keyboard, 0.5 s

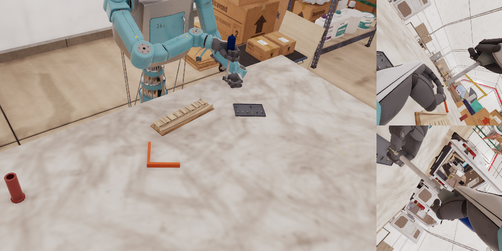R 263 776 1413, 49 5 -87, 87 2 49, 0, tips 37 64 102, 19 34 73, 5 33 72. L 231 930 1461, -81 -24 -53, -55 2 84, 0, tips 18 -39 106, 19 -52 107, 7 -44 70. Base. Camera 1060, 4 64 77, 100 -6 0

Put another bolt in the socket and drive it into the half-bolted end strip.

R> index 1 0 -1 middle -1 1 0 L> f3
